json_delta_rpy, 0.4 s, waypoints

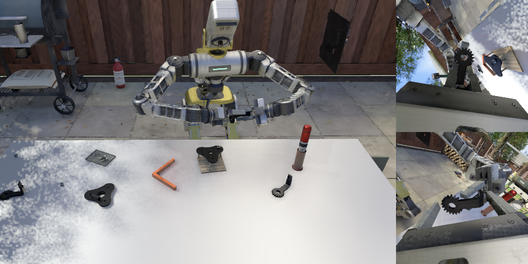R 428 -7 946, -26 92 -28, 65 38 65, 110. L 435 11 949, -28 -92 -27, 70 0 -71, 20. Base. Camera 1549 -380 1685, -80 15 -58, 18 98 1

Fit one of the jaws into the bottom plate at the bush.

{"right": {"grip": 0.79}, "left": {"position": {"x": -0.1, "y": 0.0, "z": 0.4}, "rotation": {"roll": -0.1, "pitch": 0.0, "yaw": 0.0}, "grip": 0.00}, "base": {"forward": 0.0, "left": -0.1, "turn_left": 0.0}}
